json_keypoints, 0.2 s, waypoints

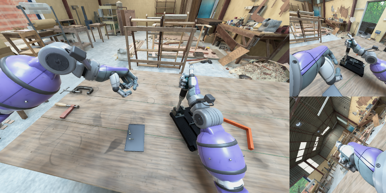R 601 -52 290, 49 86 14, 85 -51 14, 0, tips 54 100 78, 22 35 61, 5 32 59, -11 29 55. L 443 104 287, -20 -61 -76, -94 33 -2, 5, tips 18 -33 106, 18 -62 108, 6 -43 74, -10 -40 66. Base. Head 10 42. Camera 181 15 517, 73 13 -67, 18 -98 0
{"right": {"points": [541.7, -155.4, 273.0, 592.3, -47.1, 288.1, 609.2, -57.3, 291.0], "thumb": [54.1, 99.6, 77.7], "index": [22.2, 35.5, 60.9], "middle": [5.4, 31.7, 58.5], "ring": [-11.3, 28.9, 54.7]}, "left": {"points": [466.9, 177.2, 379.1, 431.1, 107.9, 287.0, 454.6, 99.6, 287.5], "thumb": [17.6, -32.6, 105.9], "index": [17.9, -61.8, 107.7], "middle": [6.2, -43.1, 74.2], "ring": [-9.9, -40.4, 66.0]}, "base": [0.0, 0.0, 0.000], "head": [0.178, 0.734]}

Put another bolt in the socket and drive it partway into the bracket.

{"right": {"points": [542.1, -155.8, 268.7, 592.7, -47.7, 284.6, 609.7, -57.9, 287.4], "thumb": [54.0, 99.6, 77.8], "index": [21.9, 37.6, 59.6], "middle": [5.0, 36.1, 55.8], "ring": [-11.4, 32.2, 51.4]}, "left": {"points": [467.6, 177.1, 378.8, 431.7, 107.8, 286.7, 455.3, 99.5, 287.2], "thumb": [17.6, -32.4, 105.9], "index": [17.8, -61.6, 107.5], "middle": [6.1, -43.3, 74.5], "ring": [-9.9, -40.4, 65.6]}, "base": [-0.1, -0.2, 0.000]}
